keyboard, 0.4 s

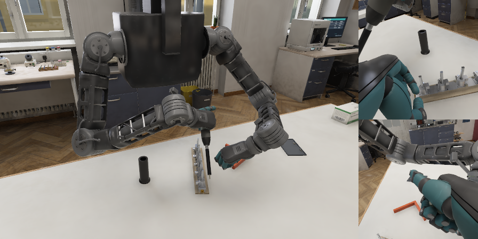R 88 419 757, -3 75 66, 99 -4 9, 0, tips 64 96 80, 22 33 65, 5 31 59, -12 31 63. L 187 552 698, -6 93 37, 99 0 17, 1, tips 17 -35 106, 18 -59 108, 6 -43 74, -10 -40 66. Base. Camera 685, 1 46 89, 100 -1 0

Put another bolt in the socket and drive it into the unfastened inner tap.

R> d31 r16 w32 i20 e8 l2 L> x1
